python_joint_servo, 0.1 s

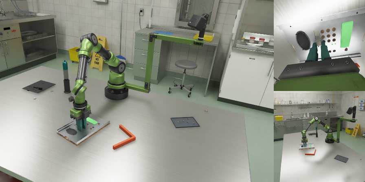R joints 19 45 33 93 -45 60 -69, 462 34 25, -1 0 -100, -98 20 1, 16. Camera 1200 601 703, -84 -31 -44, -38 92 7
arm.servo_j([0.332, 0.778, 0.570, 1.631, -0.790, 1.039, -1.208])
arm.gripper.move(0.016)

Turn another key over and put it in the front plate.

arm.gripper.move(0.031)
